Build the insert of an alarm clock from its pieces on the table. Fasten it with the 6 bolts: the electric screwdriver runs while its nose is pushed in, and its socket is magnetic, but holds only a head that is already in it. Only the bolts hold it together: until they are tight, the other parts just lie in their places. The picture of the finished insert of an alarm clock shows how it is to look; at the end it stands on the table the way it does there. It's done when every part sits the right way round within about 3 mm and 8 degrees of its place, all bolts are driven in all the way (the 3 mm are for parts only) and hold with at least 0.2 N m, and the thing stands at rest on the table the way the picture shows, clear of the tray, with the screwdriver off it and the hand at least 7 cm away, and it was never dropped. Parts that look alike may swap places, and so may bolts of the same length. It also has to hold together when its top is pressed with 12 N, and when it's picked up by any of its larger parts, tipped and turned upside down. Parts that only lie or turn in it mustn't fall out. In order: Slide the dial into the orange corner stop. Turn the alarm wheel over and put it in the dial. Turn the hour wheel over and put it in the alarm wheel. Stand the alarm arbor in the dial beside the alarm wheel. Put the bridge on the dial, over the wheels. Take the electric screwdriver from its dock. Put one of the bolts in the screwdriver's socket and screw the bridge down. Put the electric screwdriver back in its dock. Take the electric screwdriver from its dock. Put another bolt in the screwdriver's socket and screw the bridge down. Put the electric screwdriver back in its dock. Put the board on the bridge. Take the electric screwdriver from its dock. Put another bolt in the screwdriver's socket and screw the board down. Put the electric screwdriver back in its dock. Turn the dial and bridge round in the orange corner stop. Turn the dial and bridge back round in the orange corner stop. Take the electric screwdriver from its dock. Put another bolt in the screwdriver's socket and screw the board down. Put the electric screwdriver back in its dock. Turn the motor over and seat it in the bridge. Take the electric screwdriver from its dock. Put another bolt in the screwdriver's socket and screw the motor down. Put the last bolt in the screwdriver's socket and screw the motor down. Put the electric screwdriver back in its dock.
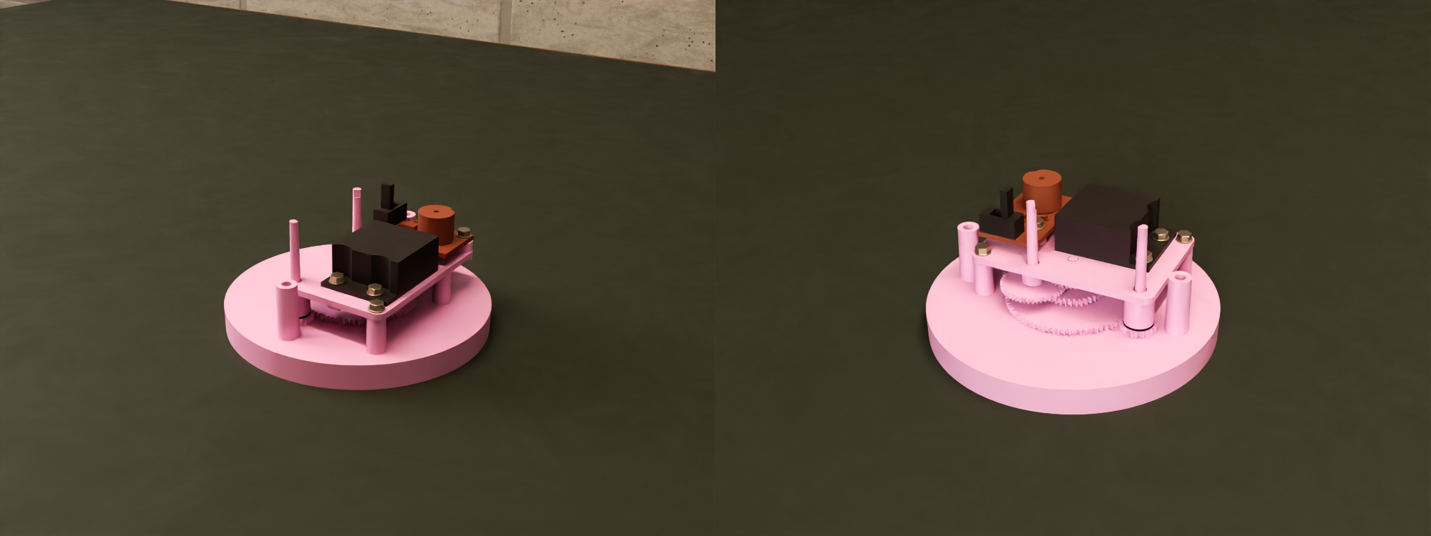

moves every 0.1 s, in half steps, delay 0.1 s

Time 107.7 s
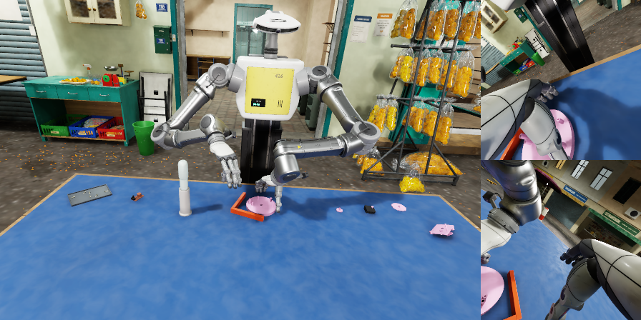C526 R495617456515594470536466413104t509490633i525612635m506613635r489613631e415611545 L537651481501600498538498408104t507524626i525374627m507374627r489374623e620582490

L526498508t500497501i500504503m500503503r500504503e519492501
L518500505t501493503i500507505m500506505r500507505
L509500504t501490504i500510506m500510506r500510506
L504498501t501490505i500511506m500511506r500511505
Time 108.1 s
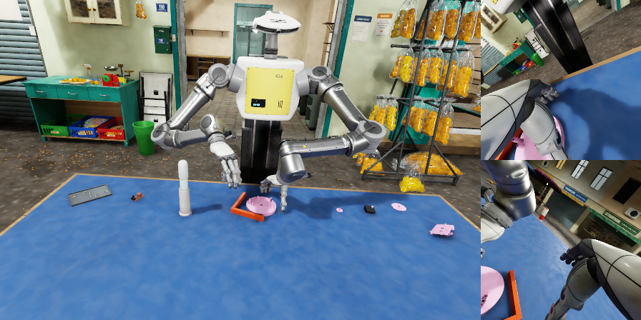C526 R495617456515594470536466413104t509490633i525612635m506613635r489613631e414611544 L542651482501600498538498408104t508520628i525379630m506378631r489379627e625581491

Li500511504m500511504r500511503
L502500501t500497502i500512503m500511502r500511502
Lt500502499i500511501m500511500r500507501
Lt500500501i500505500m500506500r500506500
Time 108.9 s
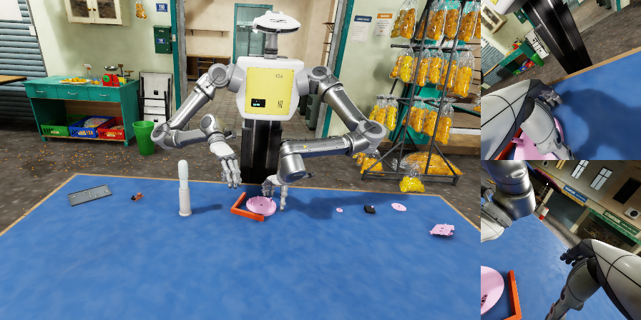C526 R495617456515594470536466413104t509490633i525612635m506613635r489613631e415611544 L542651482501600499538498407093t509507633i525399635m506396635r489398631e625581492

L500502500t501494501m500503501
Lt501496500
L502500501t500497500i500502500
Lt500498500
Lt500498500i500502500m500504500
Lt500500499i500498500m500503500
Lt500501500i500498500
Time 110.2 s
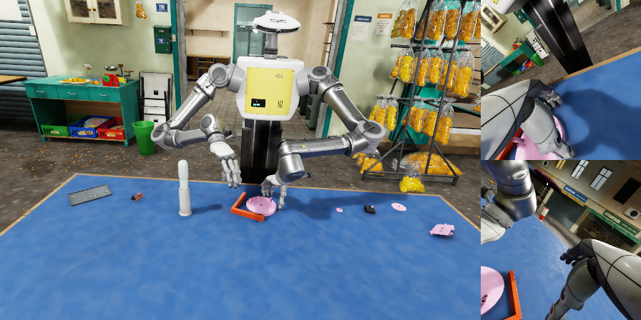C526 R495617456515594470536466413104t509490633i525612635m506613635r489613631e415611544 L541651482501600499538498407083t510499634i525400635m507399635r489399631e624581491

L475502497
L475504497m498500500
L478504497m498499500
L483504496
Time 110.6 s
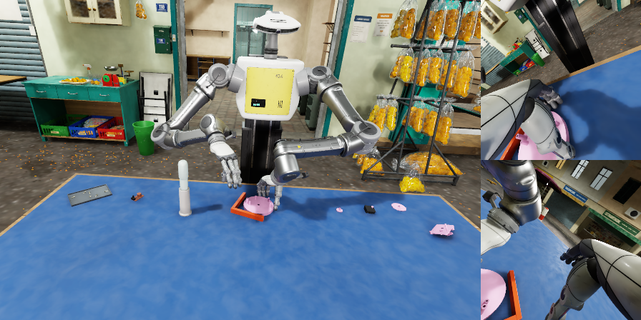C526 R495617456515594470536466413104t509490633i525612635m506613635r489613631e415611544 L536651481501600499538499407082t510499634i525400635m507402635r489399631e619582490

L488504496m499498501
L491504499t500499500m499498501
L493504500m499498501
Lt500499499m499497501
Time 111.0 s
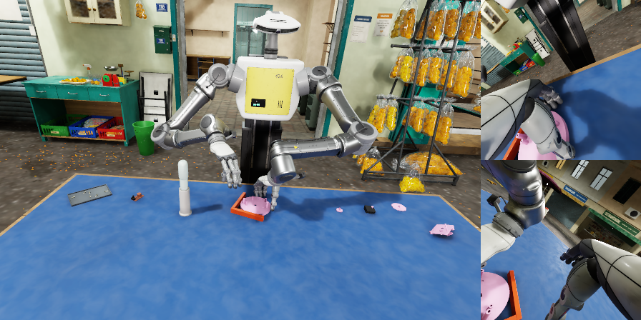C526 R495617456515594470536466413104t509490633i525612635m506613635r489613631e415611544 L533651480501600499538499407083t510499634i525400635m507401635r489399631e617582489

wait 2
Lm498497501
Lm498497501
Lm498496501
Lt500500501
hold
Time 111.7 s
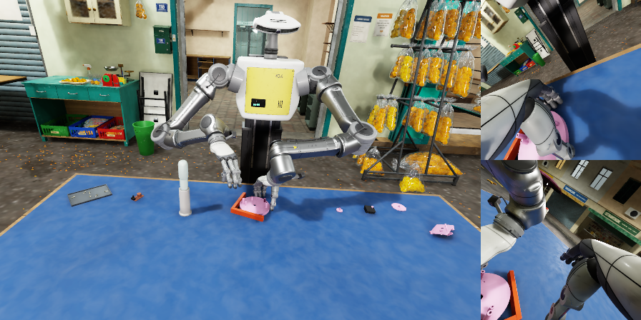C526 R495617456515594470536466413104t509490633i525612635m506613635r489613631e415611544 L533651480501600499538499407083t511499634i525400635m506400635r489399631e616582489

Lm499496501
hold
Lm500496501
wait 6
Lr499500500
hold
hold
hold
hold
Lm500495502
Lr500501499
Lr501501499
Lm500495501r501500500
L500506503
Lm500495500
hold
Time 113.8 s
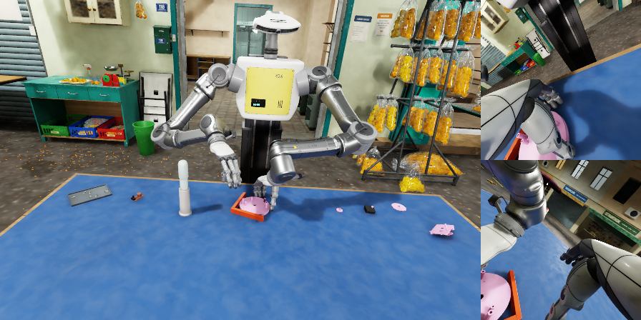C526 R495617456515594470536466413104t509490633i525612635m506613635r489613631e415611544 L532651479501600499538499407083t511499634i525400635m507399636r489398631e616582489

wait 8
Lm499496500
hold
hold
hold
hold
L500502500
L498502499
L497500498
Lr499501500
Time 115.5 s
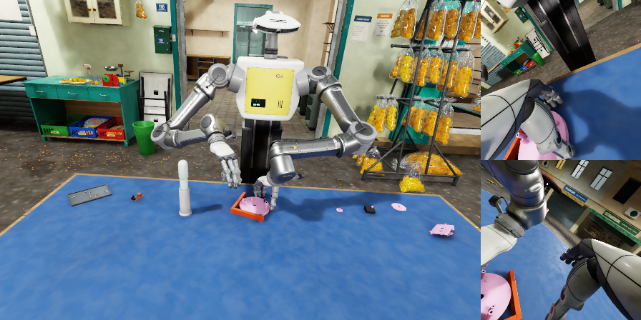C526 R495617456515594470536466413104t509490633i525612635m506613635r489613631e415611544 L532651479501600499538499407084t511499634i525400635m506398635r489398631e616582489

Lr499501500
Lt500497500i500503500m500502500
hold
Lt500497500
Lt500497500m500503500
hold
Lt500498500
Lt500499500
hold
Lt500499500
hold
Lt500499500
Li500499500
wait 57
L507492505
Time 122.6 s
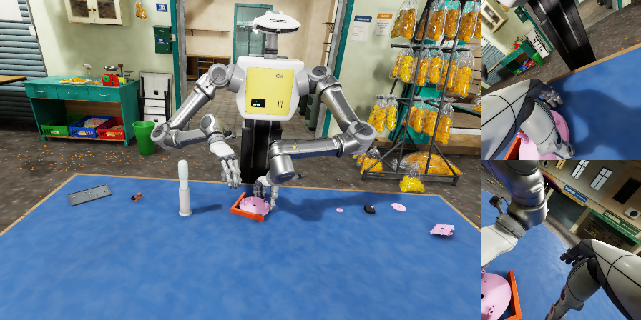C526 R495617456515594470536466413104t509490633i525612635m506613635r489613631e415611544 L532651479502600499538498407082t511498634i525402635m506397635r489398631e615582489

L516478509
L516456509t499500500i500498500
L508438503t500502500
L503450500
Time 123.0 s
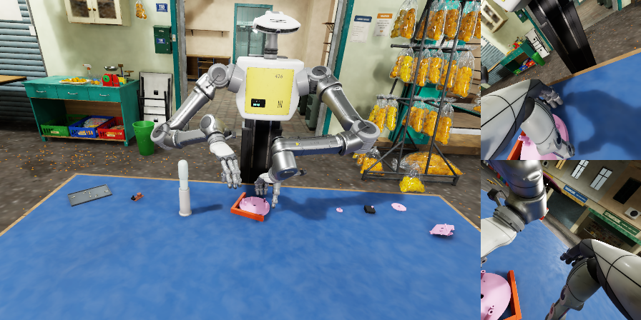C526 R495617456515594470536466413104t509490633i525612635m506613635r489613631e414611544 L534646480502600498538498408081t511497634i525401635m506399635r488399631e619580489

hold
L502496501
hold
hold
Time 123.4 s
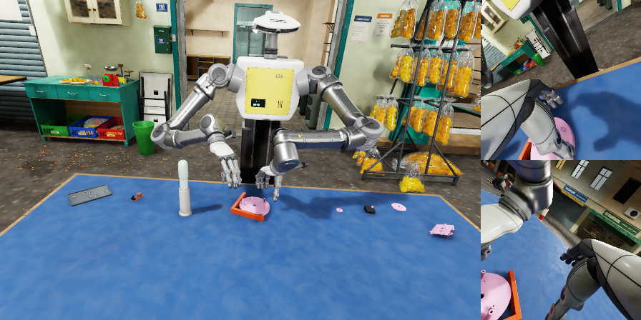C526 R495617456515594470536466413104t509490633i525612635m506613635r489613631e414611544 L534640480502600498538498408083t511499634i525400635m506399635r488399631e620577488

hold
Lt500501500i499498500m500503500
Lt499504500i497497500m499519494r500512500
Lt499504501i494491500m499544475r499541485
Lt499507500i494491499m500546456r500555459
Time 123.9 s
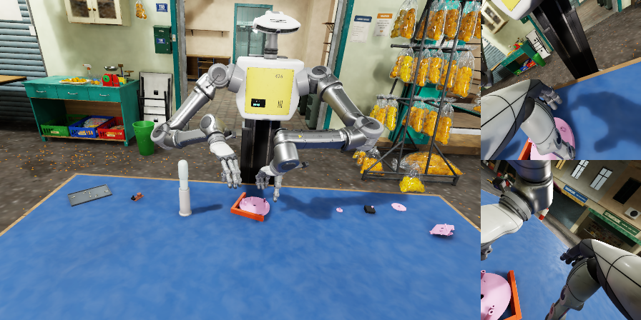C526 R495617456515594470536466413104t509490633i525612635m506613635r489613631e415611544 L535640480502600498538498408080t510501634i523397636m506412632r488406631e620576488

Lt499504500i495496499m501531454r501541444
Lt499506499i497498499r502517461
hold
Lm500500497r500500494
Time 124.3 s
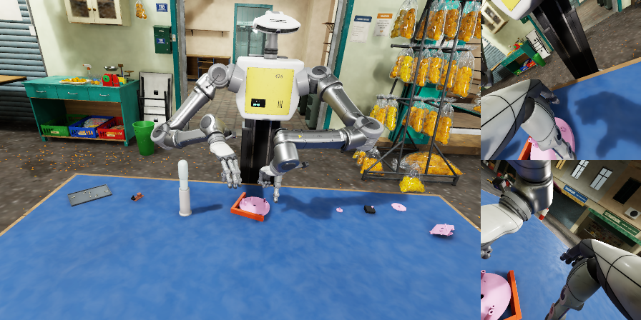C526 R495617456515594470536466413104t509490633i525612635m506613635r489613631e415611544 L535640480502600498538498408070t509508634i517392636m506453582r489457577e620576488

hold
Lm500500499
hold
Lr500500499
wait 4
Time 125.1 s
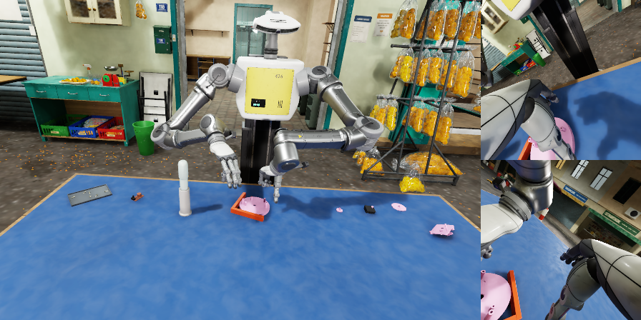C526 R495617456515594470536466413104t509490633i525612635m506613635r489613631e415611544 L535640480502600498538498408073t509510633i516389635m506453580r489457571e620576488

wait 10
L502498501500498500500t501496501i500503501
L506498502502494501500t501492501i500506501
L514498500502488501500t502490500i500509500
L524496497504478501500t502490500i500510500
L528496495506472502500t502491500i500510500e540498513
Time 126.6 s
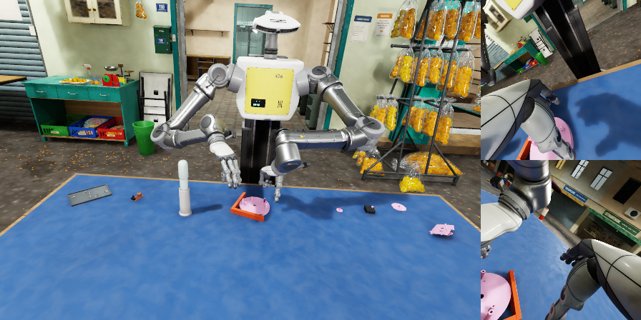C526 R495617456515594470536466413104t509490633i525612635m506613635r489613631e415611544 L536640479502600499542499409061t510502634i516396636m506453580r489457571e622577489

L532496493506468502500t502490500i500510500
L531494490506464502500t502489500i500510500
L534494490506464502500t502489500i500510500
L539496490507464500500t499500500i500501500
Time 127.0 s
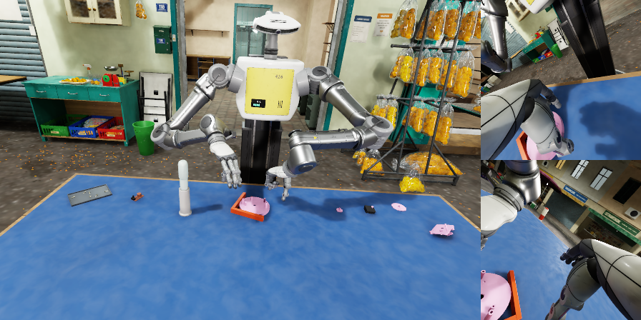C526 R495617456515594470536466413104t509490633i525612635m506613635r489613631e414612544 L542639477500600504563503422043t512490634i516409636m506453580r489457571e632576492

L543494491507464500500t500497500i500504500m500500498r500500498
L546492490507464500500t500497500i500504500m500500496r500500497
L547490492507464500500t500495500r500500497
L549490493507464500500t500496500i500503500m500500497r500500497
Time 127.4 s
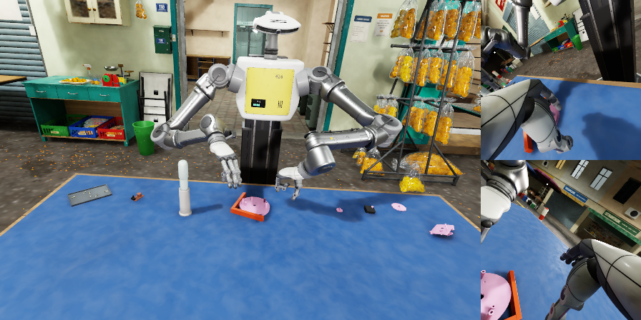C526 R495617456515594470536466413104t509490633i525612635m506613635r489613631e414612544 L550638475499600509581506442035t513485634i516415636m506453578r489457570e644576499

L548492494508464499500t500496499i500504499m500500497r500499497
L547492496508464499500t500496499i500504499e548484533
L549494500507464500500t500501500i500499500m500500502r500500502
L553498501507464500500t500501501m500500506r500501505
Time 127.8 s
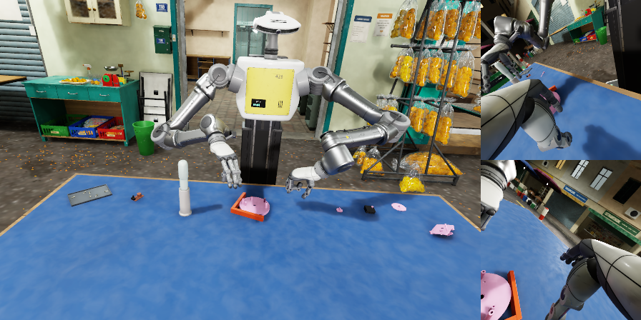C526 R495617456515594470536466413104t509490633i525612635m506613635r489613631e414612544 L561636473496599515594508467027t514479633i516420635m507453574r489456566e655573507

L554498499508466499500
L557496496508466499500
L558498497508466499500
L562500499507466497500
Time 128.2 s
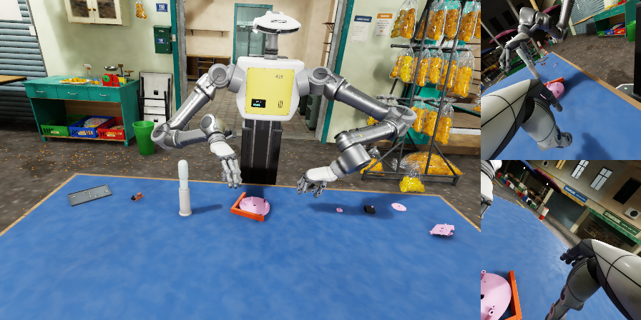C526 R495617456515594470536466413104t509490633i525612635m506613635r489613631e414612544 L572636472492598519599509494029t513480634i516417636m507453580r489457571e666570516

L567502503507466497500e540472547
L567502505507466497500
L568500504506464499500
L569500502506464499500
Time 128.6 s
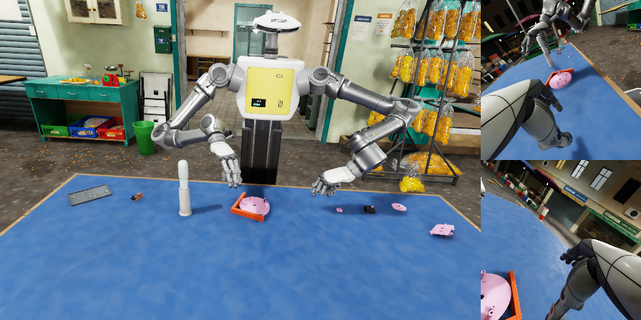C526 R495617456515594470536466413104t509490633i525612635m506613635r489613631e415611545 L587636472489597522598507520029t513480634i516417636m507453580r489457571e674564527

L568500504507466497500
L570500505507466497500
L573498504505464496500
L578498508505464496500e522456545
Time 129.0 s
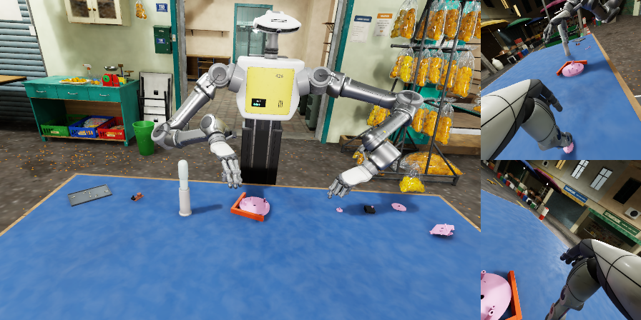C526 R495617456515594470536467413104t509490633i525612635m506613635r489613631e415611545 L602637472484596523589504545029t513480634i516417636m507453580r489457571e681558538

Re501502496 L581498510505464496500
L582498511504464498500
L581502513502464497500
L583500514502466497500
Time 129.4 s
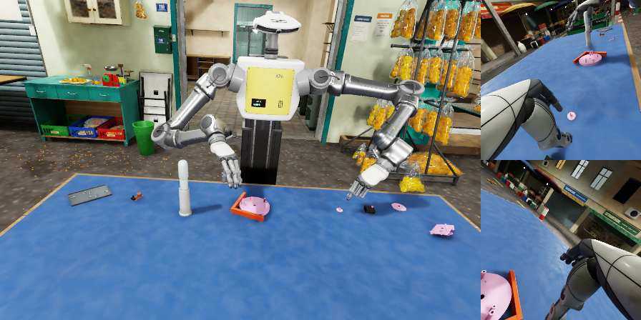C526 R496617456515594470536467413104t509490633i525612635m506613635r489613631e415612544 L620637473479595522573500568029t513480634i516417636m507453580r489457571e686548549

L583502517502466497500
L585500518501466496500
L584502520501466496500
L582504518501466496500
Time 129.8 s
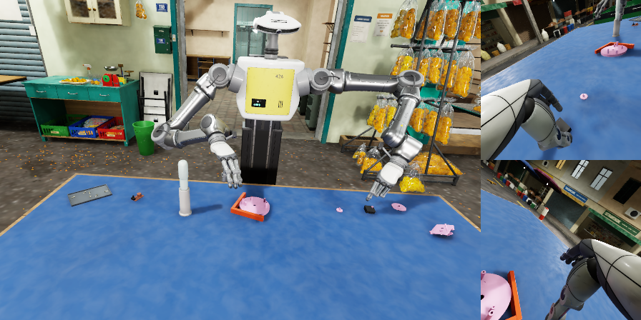C526 R496617456515594470536467413104t509490633i525612635m506613635r489613631e415611544 L639637476476596517553498585029t513480634i516417636m507453580r489457571e688539558

L583510517500466497500
L585512515497466498500
L586510514495466497500
L581508513495468497500
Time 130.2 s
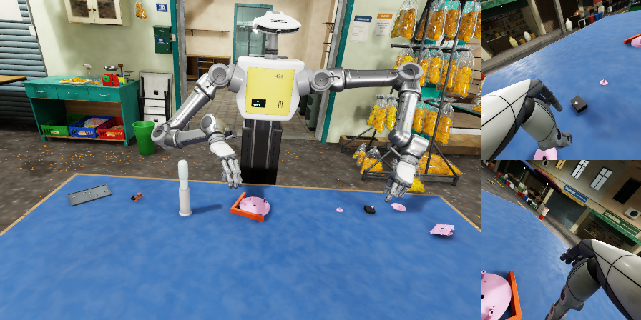C526 R496617456515594470536467413104t509490633i525612635m506613635r489613631e415611544 L657639479474596510529498596029t513480634i516417636m507453580r489457571e689532564

L567506513497474498500
L548504512497482498500
L530502506498490499500
L512500504498496499500
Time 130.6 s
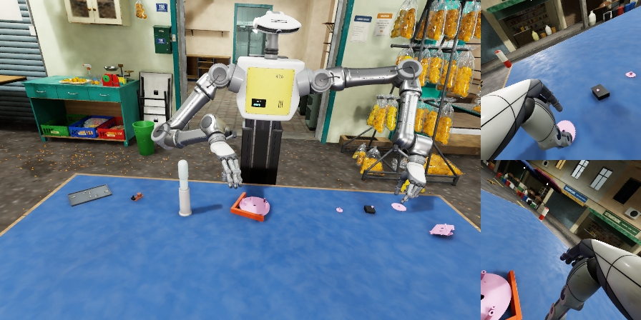C526 R496617456515594470536467413104t509490633i525612635m506613635r489613631e415611544 L672641481474597503510500599029t513480634i516417636m507453580r489457571e688529567

L503498502
hold
hold
L499498502
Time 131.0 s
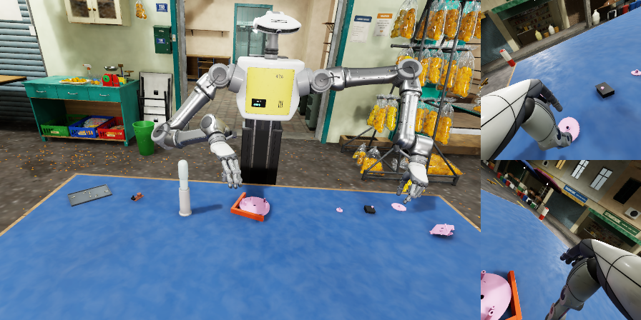C526 R496617456515594470536467413104t509490633i525612635m506613635r489613631e415611544 L674642481475597502508501600029t513480634i516417636m507453580r489457571e688529567

hold
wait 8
Le499498492
L497506500500498500500
L497514500e498504479
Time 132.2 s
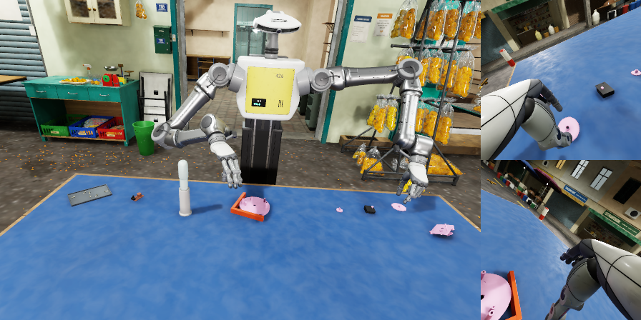C526 R496617456515594470536467413104t509490633i525612635m506613635r489613631e415611545 L674642481474597502508501600029t513480634i516417636m507453580r489457571e688529567

Re500506493 L496524502e496506471
L494528501500500500500
L493526500e498514474
Re500498497 L496520502
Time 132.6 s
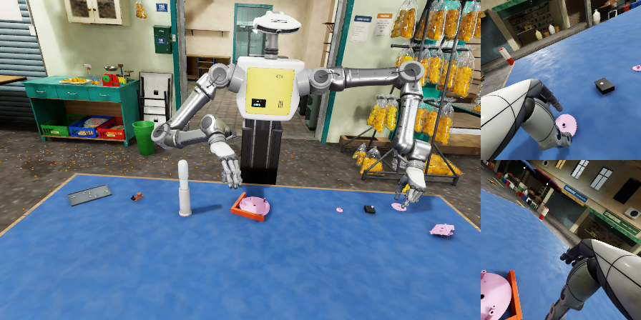C526 R496617456515594470536467413104t509490633i525612635m506613635r489613631e415612544 L673648481474596502508500600029t513480634i516417636m507453580r489457571e688531562

L498514503e497508483
Re500508493 L497510505
hold
L497502500
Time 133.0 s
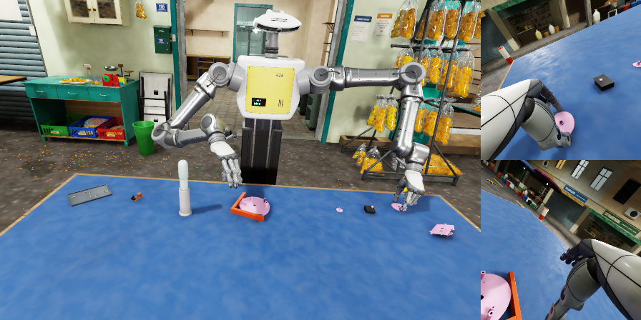C526 R496617456515594470536467413104t509490633i525612635m506613635r489613631e415611545 L673651481474596502508500600029t513480634i516417636m507453580r489457571e688532559

hold
L499500502
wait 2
L499500502500500500500
Lt501497500i500503500
Lt501493500i500506500
Lt502490500i500509500
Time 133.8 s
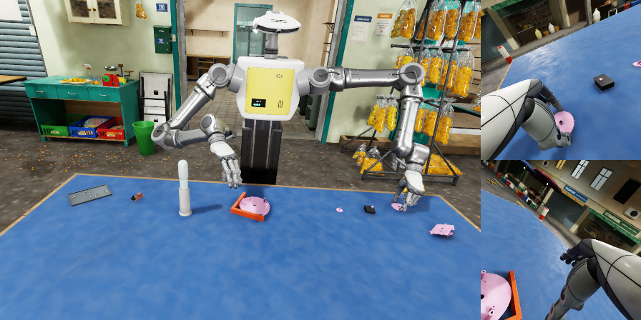C526 R495617456515594470536467413104t509490633i525612635m506613635r489613631e415611544 L673651481474596502508500600029t513480634i516418636m507453580r489457571e688533559

Lt502488500i500511500
Lt500499499i500503499
Lt500496498i501506498m500500497r500499498
L498500503t500496498i501507498r500500497
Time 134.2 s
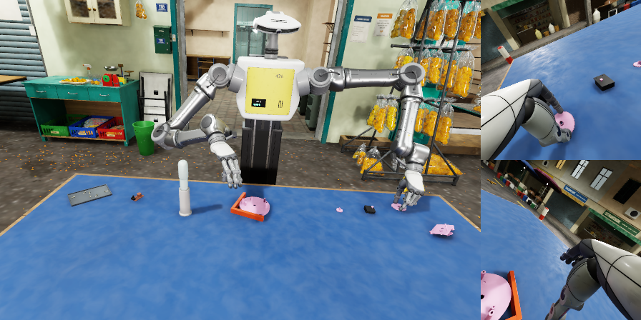C526 R496617456515594470536467413104t509490633i525612635m506613635r489613631e415611544 L673651481474597502508500600020t514474635i516423636m507453580r489457571e688533559

Lt500495499m500500496
Lt500495499m500500497r500500497
Lt500495499m500500497r500500497
Lt500495499m500500497r500500497
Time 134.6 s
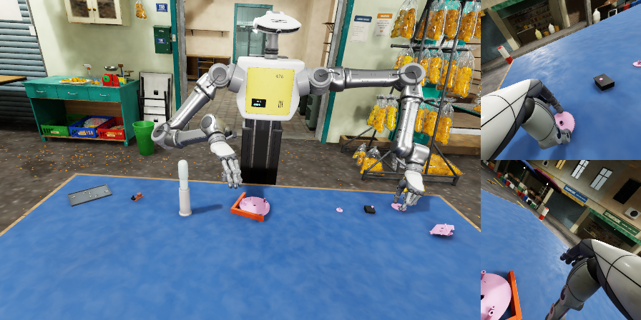C526 R496617456515594470536467413104t509490633i525612635m506613635r489613631e415611544 L673651481474596502508500600021t514475634i517422635m507453576r489457568e688533559

Lt500495499m500500497r500499497
Lt500495499m500500497
Lt500495499m500500497r500499498
Lt500495499m500499497r500499498
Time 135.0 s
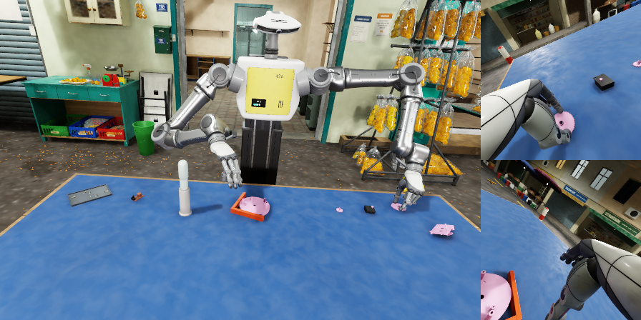C526 R496617456515594470536467413104t509490633i525612635m506613635r489613631e415611544 L673651481474596502508500600021t514475634i517422636m507453572r489456564e688533559

Lt500495499
Lt500495499r500499499
Lt500495499
Lt500495499
Lt500495499
Lt500495499
Lt500495499
Lt500495499
Lt500495499
Lt500495499
Lt500495499
Lt500495499
Lt500495499
Lt500495499
Lt500495499
Lt500495499
Lt500495499
Lt500495499
Lt500495499
Lt500495499
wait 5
Ri499500500m500497500
Ri497500500m499479497r499486501
